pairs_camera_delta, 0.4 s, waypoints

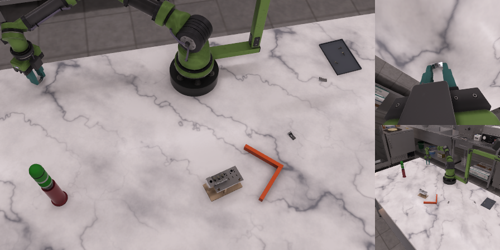R -522 -166 1342, 0 51 86, -43 78 -46, 27. Camera 1096, 0 -50 -86

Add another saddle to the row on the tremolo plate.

position x=+33 y=-13 z=-34 rotation rx=+0.0 ry=+2.8 rz=+4.9 grip=-27
